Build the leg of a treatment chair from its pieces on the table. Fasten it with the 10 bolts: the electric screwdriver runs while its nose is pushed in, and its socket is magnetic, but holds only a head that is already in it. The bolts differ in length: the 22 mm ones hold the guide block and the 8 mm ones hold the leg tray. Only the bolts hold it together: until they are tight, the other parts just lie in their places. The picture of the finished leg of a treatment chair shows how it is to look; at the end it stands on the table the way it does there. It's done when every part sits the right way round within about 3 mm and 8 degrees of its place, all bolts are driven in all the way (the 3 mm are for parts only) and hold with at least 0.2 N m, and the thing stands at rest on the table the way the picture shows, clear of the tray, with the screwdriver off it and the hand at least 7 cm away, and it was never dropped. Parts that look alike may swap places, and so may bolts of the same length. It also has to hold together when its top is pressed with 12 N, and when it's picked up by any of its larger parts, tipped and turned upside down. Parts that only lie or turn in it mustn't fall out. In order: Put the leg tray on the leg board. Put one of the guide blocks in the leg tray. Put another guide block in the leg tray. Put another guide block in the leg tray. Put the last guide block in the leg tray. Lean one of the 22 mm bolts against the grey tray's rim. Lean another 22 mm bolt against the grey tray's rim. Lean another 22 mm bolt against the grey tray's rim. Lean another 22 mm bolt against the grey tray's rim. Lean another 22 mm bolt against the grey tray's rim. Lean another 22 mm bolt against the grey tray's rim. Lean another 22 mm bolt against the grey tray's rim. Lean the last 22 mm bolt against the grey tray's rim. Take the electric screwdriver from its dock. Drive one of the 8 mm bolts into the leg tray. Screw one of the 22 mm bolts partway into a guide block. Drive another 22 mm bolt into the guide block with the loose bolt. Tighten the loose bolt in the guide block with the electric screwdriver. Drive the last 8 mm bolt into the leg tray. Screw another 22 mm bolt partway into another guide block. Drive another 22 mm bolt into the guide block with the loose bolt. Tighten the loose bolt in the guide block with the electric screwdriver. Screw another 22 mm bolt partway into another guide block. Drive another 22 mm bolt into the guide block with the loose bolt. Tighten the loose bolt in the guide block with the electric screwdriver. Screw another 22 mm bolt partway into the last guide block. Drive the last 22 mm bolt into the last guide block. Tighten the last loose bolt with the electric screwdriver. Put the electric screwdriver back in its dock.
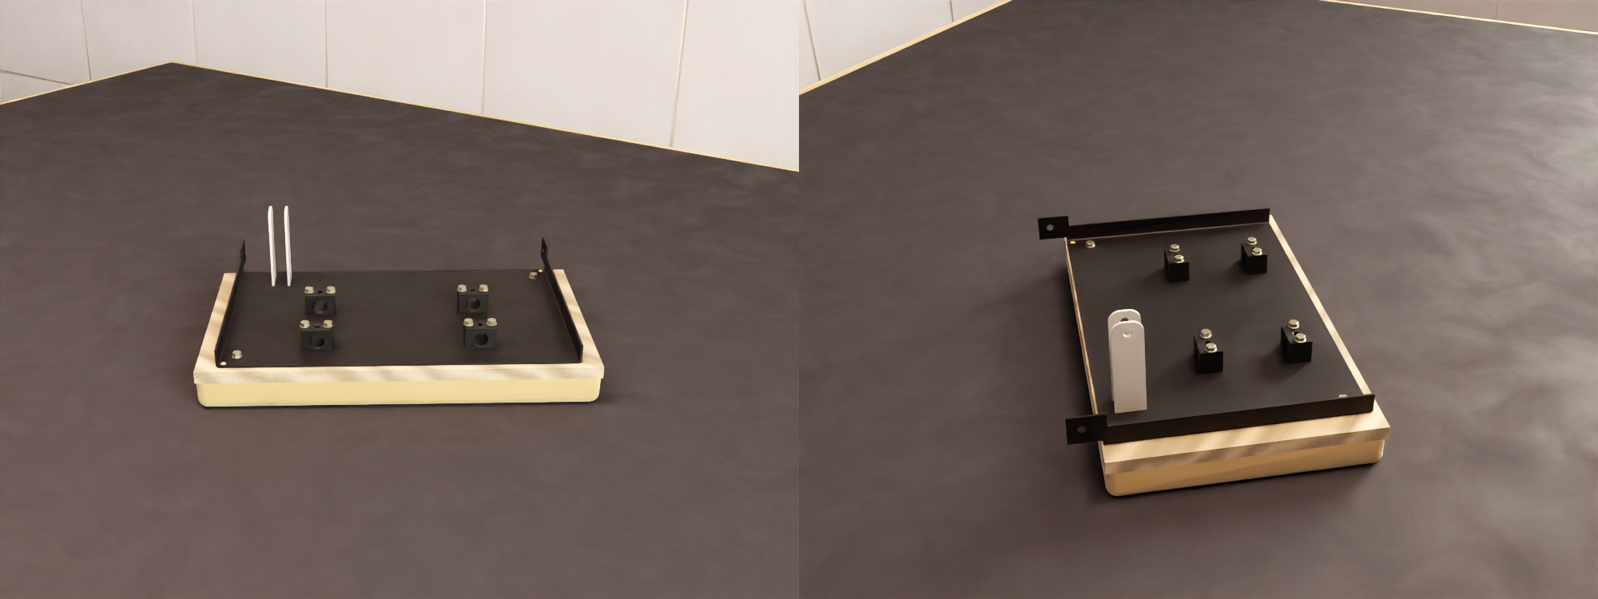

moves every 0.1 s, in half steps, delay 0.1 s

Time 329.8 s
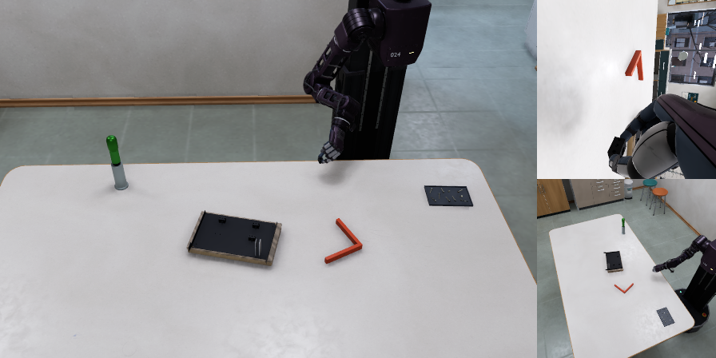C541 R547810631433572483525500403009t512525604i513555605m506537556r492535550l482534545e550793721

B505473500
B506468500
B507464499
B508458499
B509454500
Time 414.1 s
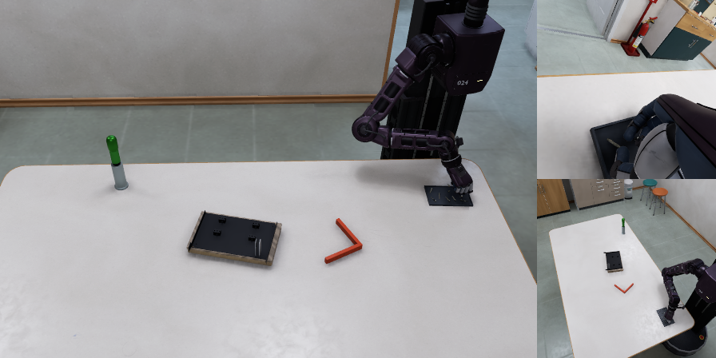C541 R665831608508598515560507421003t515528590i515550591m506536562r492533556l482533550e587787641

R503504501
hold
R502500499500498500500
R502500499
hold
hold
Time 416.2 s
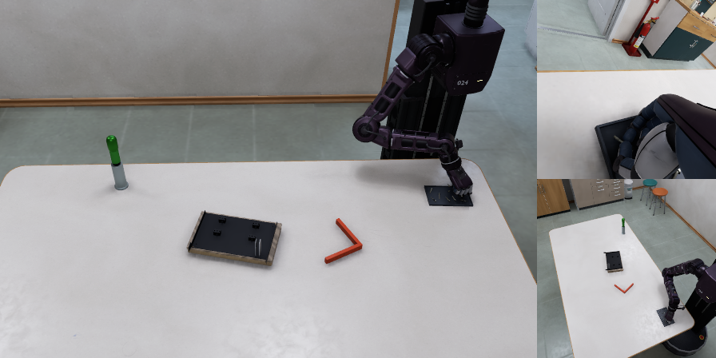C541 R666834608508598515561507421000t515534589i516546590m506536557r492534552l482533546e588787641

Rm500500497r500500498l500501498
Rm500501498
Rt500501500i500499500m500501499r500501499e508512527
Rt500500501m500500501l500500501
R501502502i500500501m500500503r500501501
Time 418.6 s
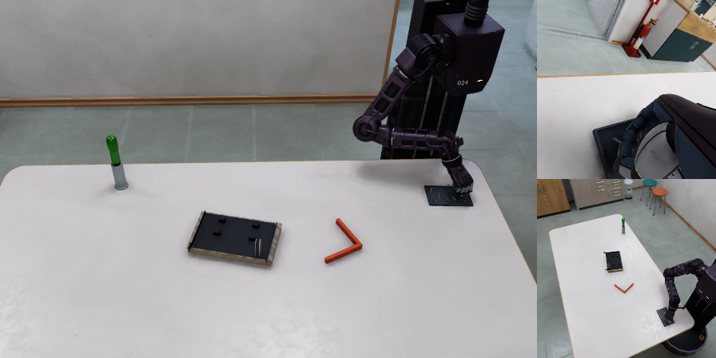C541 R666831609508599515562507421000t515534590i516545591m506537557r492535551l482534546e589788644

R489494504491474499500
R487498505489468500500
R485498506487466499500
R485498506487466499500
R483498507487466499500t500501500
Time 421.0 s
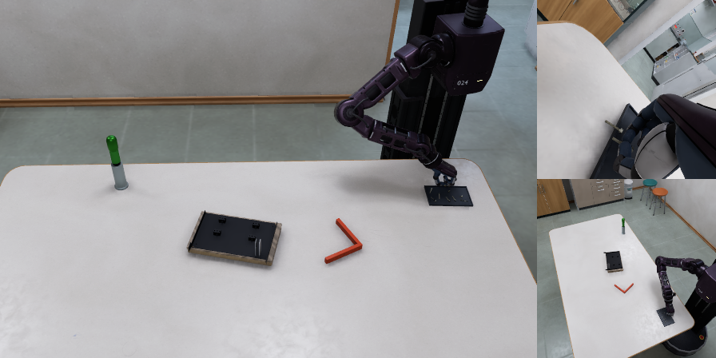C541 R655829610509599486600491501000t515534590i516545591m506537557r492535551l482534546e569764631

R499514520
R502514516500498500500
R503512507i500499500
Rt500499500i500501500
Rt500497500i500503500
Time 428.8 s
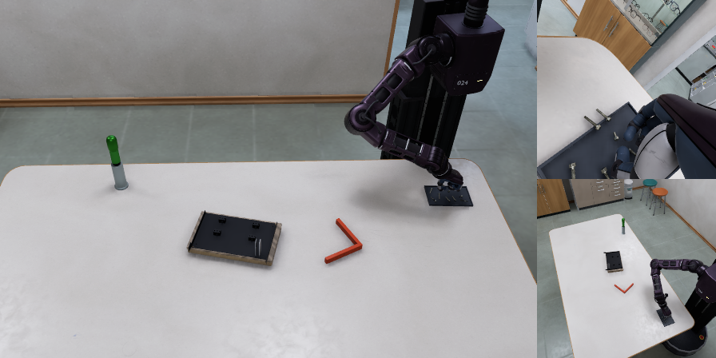C541 R656828603502600505596497527002t515529591i516550591m505537561r492534554l482533549e577760614

R504496449515478494500
R503508463509486495500
R502512478502494495500
hold
hold
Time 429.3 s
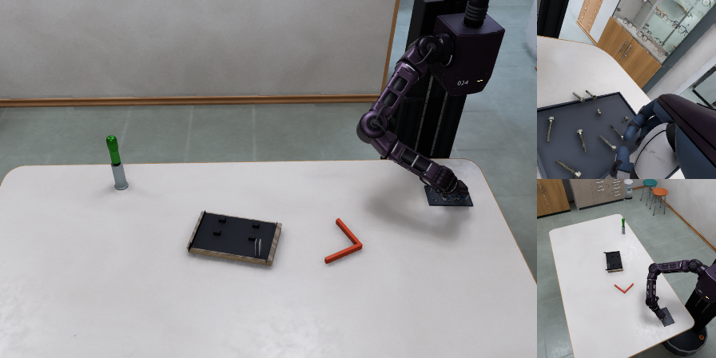C541 R657828592502598517589490545002t515529591i516550591m505537562r492534555l482533550e584762608

hold
hold
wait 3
R502504510500498500500
R500512522500494500500
R499518526
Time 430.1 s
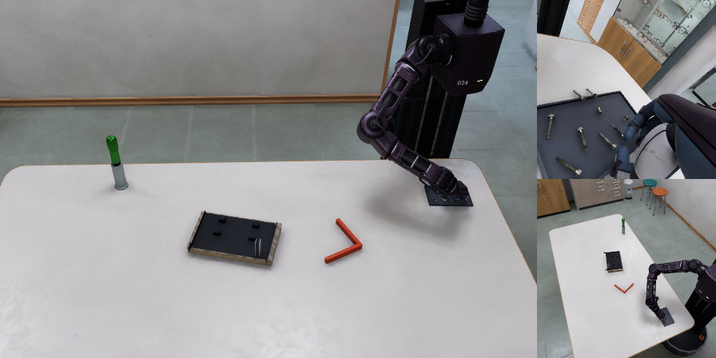C541 R657829592502599517588490545002t515529591i516550591m505537562r492534555l482533550e584762608

R499520520501496502500
R500516511
hold
hold
hold
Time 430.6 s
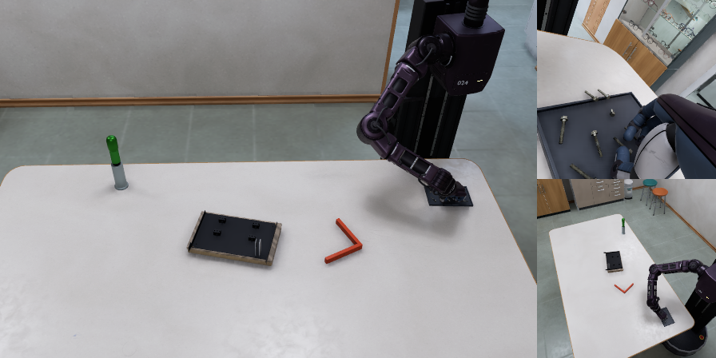C541 R657833595501598517587490548002t515529591i516550591m505537562r492534555l482533550e585764609

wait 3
R502500499
R503502501
R503502501
R501502502
R498500501
R497500499
R496500500
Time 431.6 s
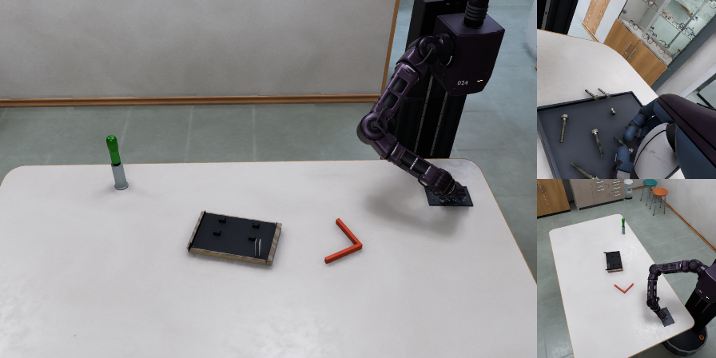C541 R656833595501598517587490548002t515529591i516550591m505537562r492534555l482533550e585764609

hold
R496502501
R498502501
hold
hold
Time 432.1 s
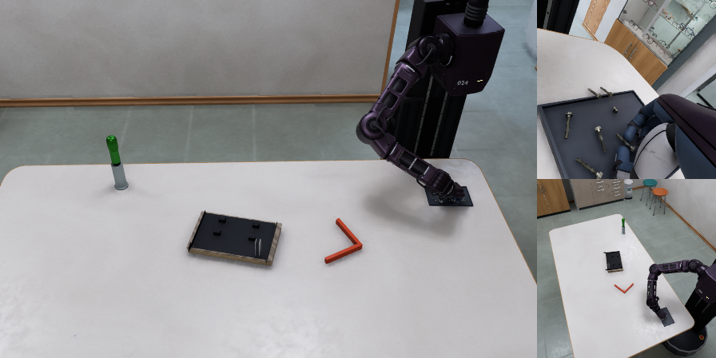C541 R656833595501598517587490548002t515529591i516550591m505537562r492534555l482533550e584764610

R501502502t500501500
Rt500502499i500499500
Rt500504498i500496498m500500498r500500498l501500498
Rm500500497
Rt500504498i500496498r500500497
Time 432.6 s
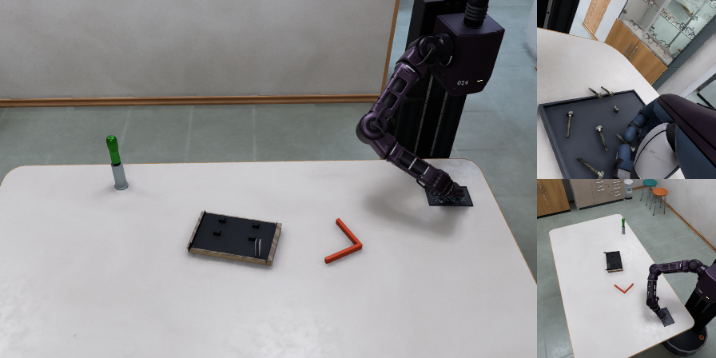C541 R655834595501598517587490548000t515531589i516548590m505537561r492534555l482533549e584764610

R502500499m500500497l500500498
Ri500498500m500500497r499500498l500500498
Rt500502500r499500498
R501502502i500498500m500500497r500500498l500500498
Rt500503500r500500498
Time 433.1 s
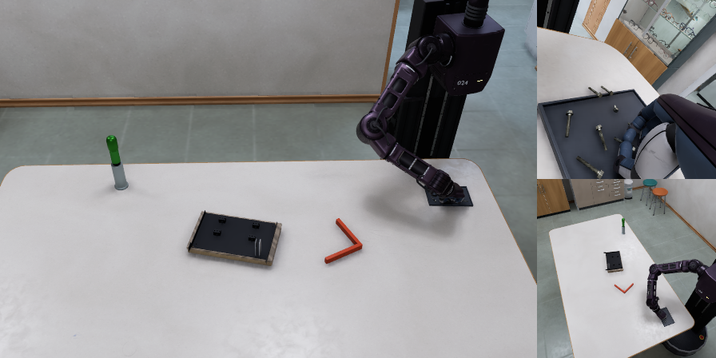C541 R655834595501598517587490548000t515534588i516546590m505537557r491534551l482533546e585764610

Rm500500498r500500498l500500498
Rt500501500m500501498r500501498l500501499
Ri500499500m500501500
Rt500499500m500500501r500501500l500501501
Rt500499501i500500501m500499503r500500502l500500502
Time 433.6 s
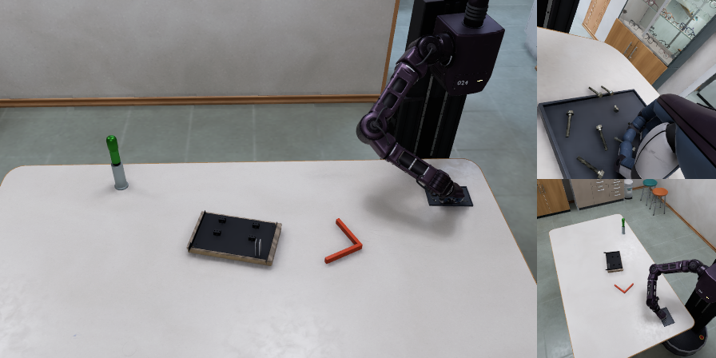C541 R655834595501598517587490548000t514534589i516546590m505537554r492535549l482534544e584764610

Ri500501501m500499503
Rm500500503r500500503l501499502
Rt501499501m500500503r500500502l501499502
Rt500499501r500500502
Rm500500502l500500502
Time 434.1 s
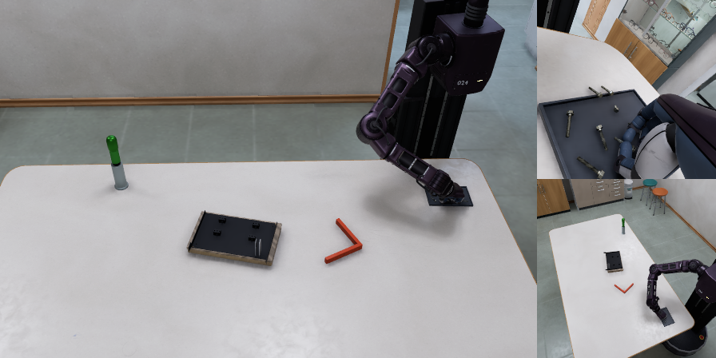C541 R655834595501598517587490548000t515534589i516547591m505536559r492535552l482533547e584764610

Rr500499501
Rt500500501i500499500
Ri500498499m500500499r500500499l500500499
Rt500501500
R503502501m500500498l500500498
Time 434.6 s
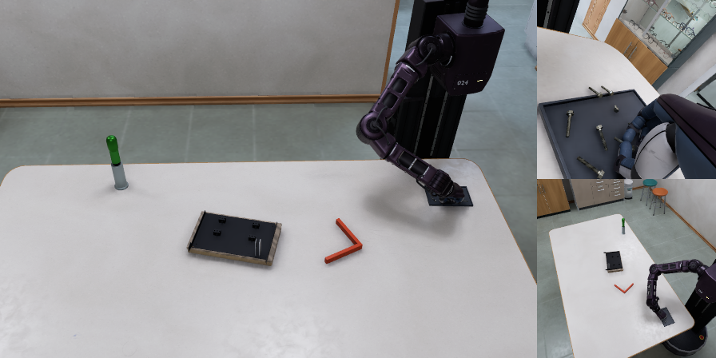C541 R655834595501599517587490548000t514534589i516546591m505536559r492534553l482533548e584764610

R503500501i500499500r500500499
R503498501
R500494500
R500488500
R500486500
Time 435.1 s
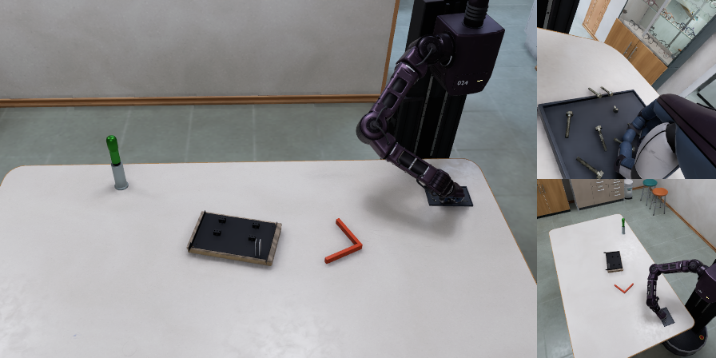C541 R655833595501598517587490548000t514534589i516546591m505536558r492534552l482533547e584764610

hold
Rr500501499
hold
hold
hold
hold
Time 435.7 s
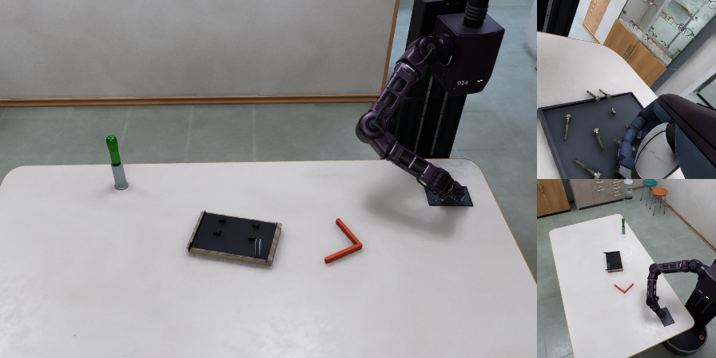C541 R655832595501598517587490548000t514534589i516546591m505536558r492535551l482533547e584763610

hold
R500496506496504500500
R499490513493510498500
R494490524490518497500
R493494531486524497500t500502500
R490496536483528496500
R489496539483530496500
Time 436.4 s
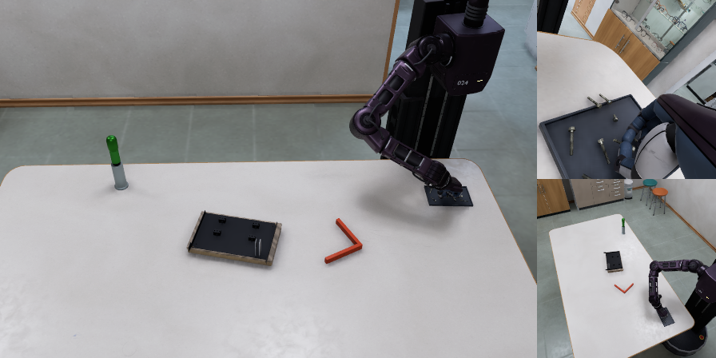C541 R654830598504599511592492539000t514534589i516546591m505536558r492535551l482533547e578761614

R491496538483532496500i500498499
R493498537483532496500
R493498537483530496500
R493496537483528496500
R493498533486524497500
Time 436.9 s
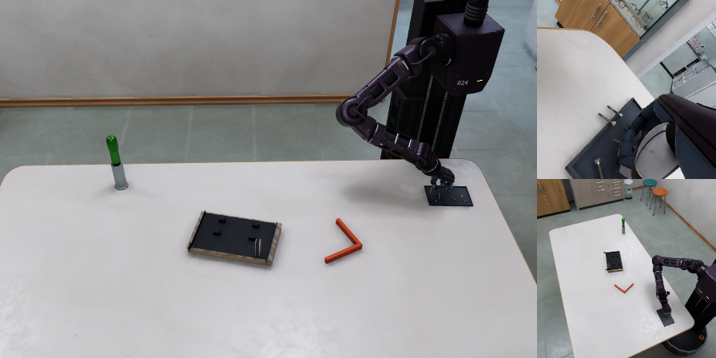C541 R651829606508600495599493515000t514535590i516546591m505536558r492535551l482533547e569758624

R497502525490518495500
R498504511493512498500
hold
hold
hold
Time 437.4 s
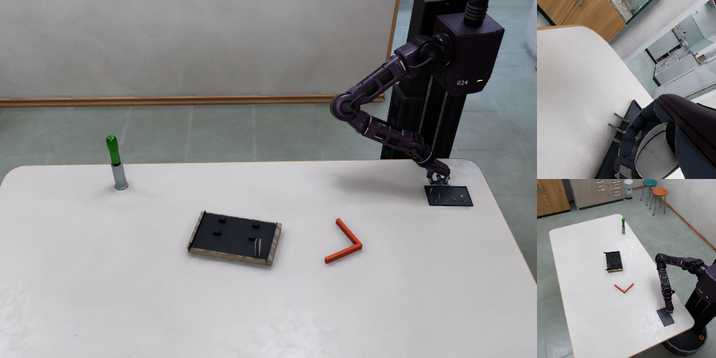C541 R649829611509599486600491502000t514535590i516546591m505536558r492535551l482533547e565759633

Ri500498500
hold
R501502502t500502499
R501508508t501503498
R499514513502500499500
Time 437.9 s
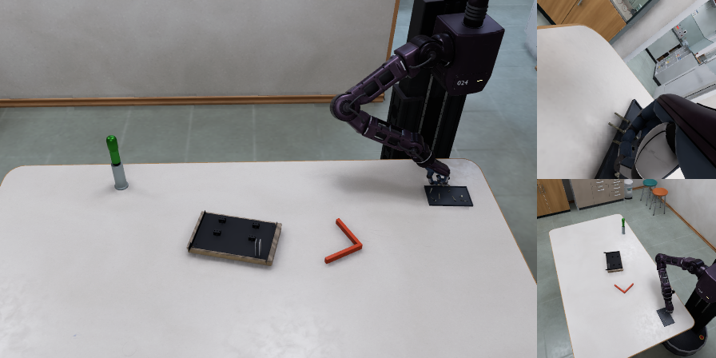C541 R649829611509599486600491502000t514535590i516545592m505536558r492535551l482533547e565760633

R499516513
R499516509t500502499
R502510506t500501500i500499500
Rt500499500i500501500
Rt501497501i500502500
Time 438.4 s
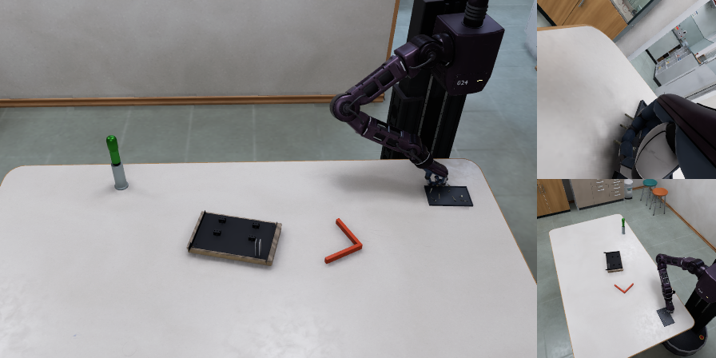C541 R649832614509599486600491502000t514535590i516546592m505536558r492535551l482533547e565761634

Ri500502500
hold
Rt500496500i500503500m500500502r500500502l500500501
Ri499503500
hold
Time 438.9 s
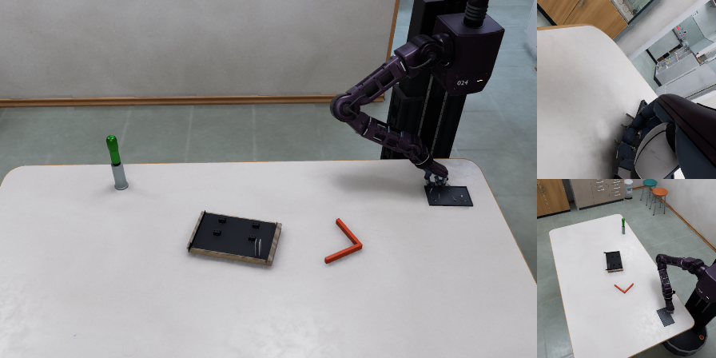C541 R649833614509599487600491502000t515531590i516549592m505536559r492535552l482533547e566761634

hold
hold
Rr500499500
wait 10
Rt499500501
hold
hold
hold
hold
hold
hold
hold
Rt500499500
hold
hold
hold
Rt499499500
hold
hold
hold
hold
hold
hold
Rt499500500
hold
hold
hold
R501492497
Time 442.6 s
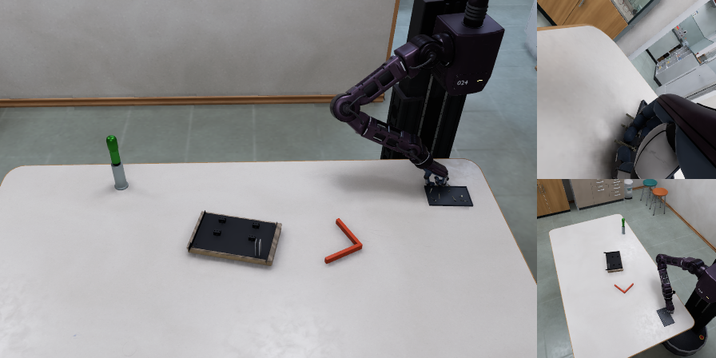C541 R649833614509599487600491502002t514529590i515551592m505536560r492534553l482533547e566761634

R499474492504500500500
R498462479513504501500
R498464462525508503500t501500500m500500501r500500501l500500501
R497474448532512505500m500500502r500500502
R495482442536514505500l500499502
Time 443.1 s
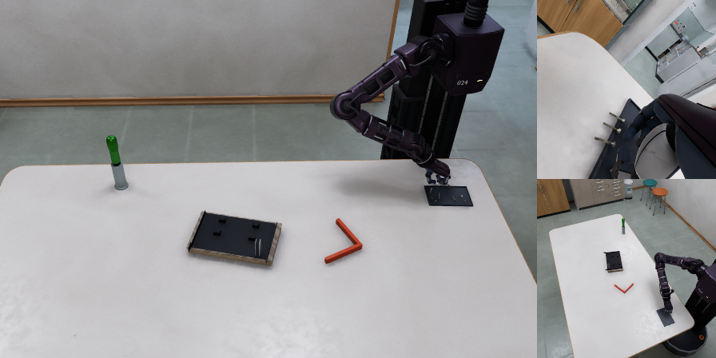C541 R648827609508600497600492498002t514529590i515551592m505536560r492534553l482533548e565757630

R493490445537514503500i500500499m500500502r500500502
R494498446537514503500t500499500
R495506455533512502500
R498516467522510502500
R499522481513506501500
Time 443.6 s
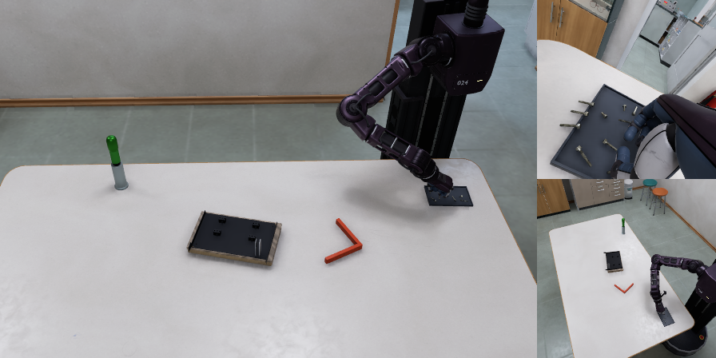C541 R646827598506597525599497485002t514528590i515551591m505536562r492534555l482532550e569755621

R501516491
R502506499
hold
R501500502
hold
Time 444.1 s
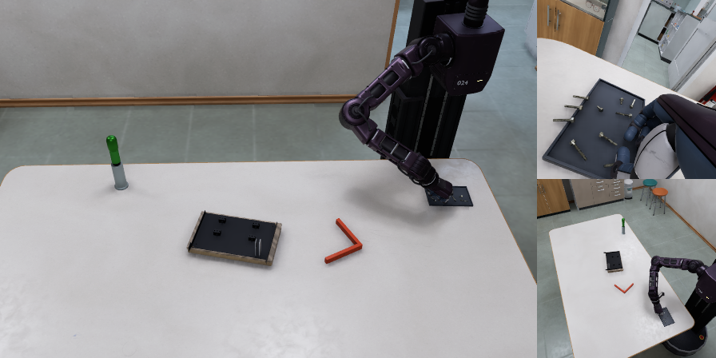C541 R646829596507596529599498483003t514528590i515551591m505536562r492534555l482532550e571757620

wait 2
R503500503
R510508515
R517516528
R516522526501500502500
R510522515
R505516507
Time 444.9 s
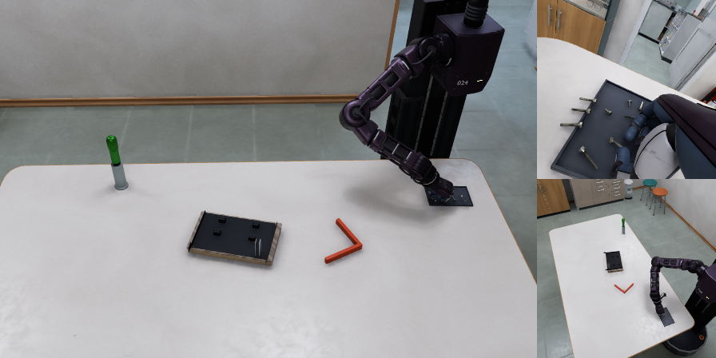C541 R648832600506596529599499483003t514528590i515551591m505536562r492534555l482532550e572759620

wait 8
R503502501
hold
hold
Rt500503499i500497499m500500499r500500499
Rt501505498i501495498m500500497r500500497l501501498
hold
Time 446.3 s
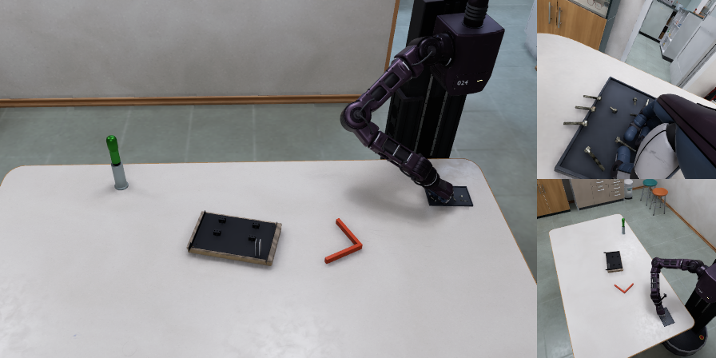C541 R648834601506596529599499483001t515529590i515550591m505536562r492534555l482532550e573760620

Rt500504499m500500497
Ri500498500m500500497r500500498l500500498
Rt500502500r500500498l500500498
Rt500502500i500498500m500500497r500500498
Rr500500498l500500498
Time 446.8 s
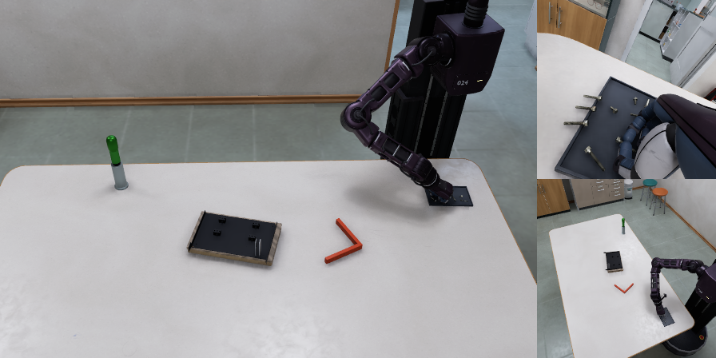C541 R648834601506596529599499483000t515534589i516546590m506536557r492534551l482533546e573761620

Rt500503499i500497499m500500497r500500498
Rr500500498l500501498
Rt500502500i500498500r499500498
Rt500498501i500502501m500501500r499501499
R502498499m500501503r500501502l500500502
Rt500498501m500500505r500500504l500499504
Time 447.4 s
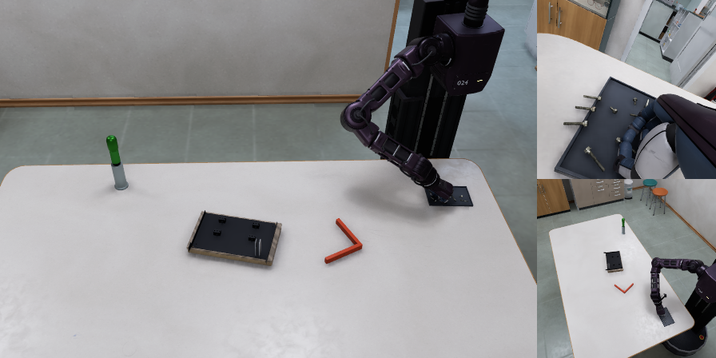C541 R648834601506596529599499483000t515534589i516545591m506536554r492534548l482534544e573760620

R502498499m500500508r500499507l500499506
Rt500499501
Rl501499502
Rl500500501
hold
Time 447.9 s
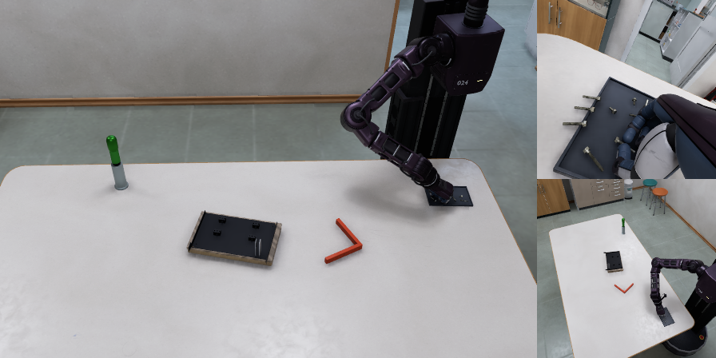C541 R648834600506596529599499483000t515532590i516547591m506537562r492533555l482533550e573760620

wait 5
Rt500505500i500496500
hold
Ri500496500
Rt500501499i500499499
Rt500501498i500498498m500500498r500500498l501500498
R501498502m500500497
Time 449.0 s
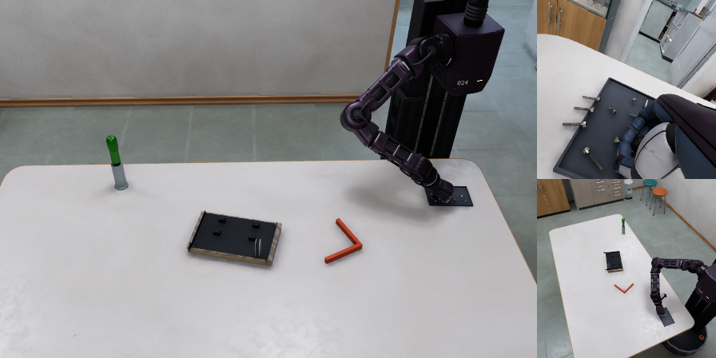C541 R648834600506596529599499483000t515534591i516545592m506537562r492534555l482533550e573760620

R501494502t500502499r500500497
R501486502m500500497l500500498
R503484501r500501498
hold
hold
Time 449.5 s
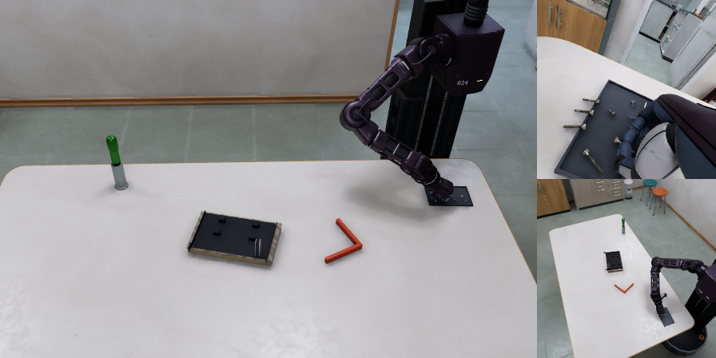C541 R648832601506596529599499483000t515534590i516545591m506537558r492534552l482533547e572759620

Rm500500499l500501499
Rr500500499
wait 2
R500500500
R497496493504498500500
R493492483508494499500
R488494468514490499500
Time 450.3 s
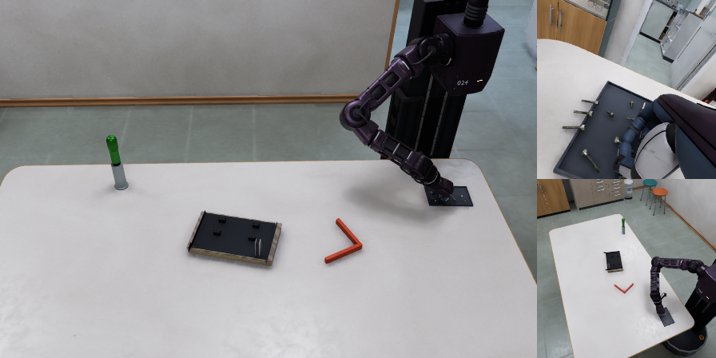C541 R648831600506595531599499484000t515534590i516545591m506537557r492534551l482534546e572759620

R482498460519486499500
R481500456521486498500
R481500458520486496500
R485504467516488498500
R489506477510492498500
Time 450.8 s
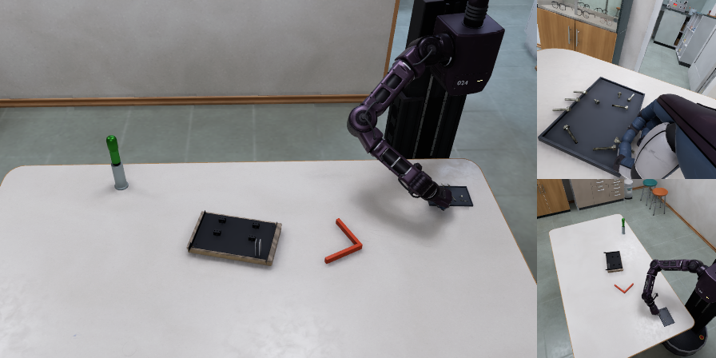C541 R643831591504589545600498495000t515534590i516545591m506537557r492534551l482534546e577761615

R496504489504496500500
R499502496
hold
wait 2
Ri500497499
hold
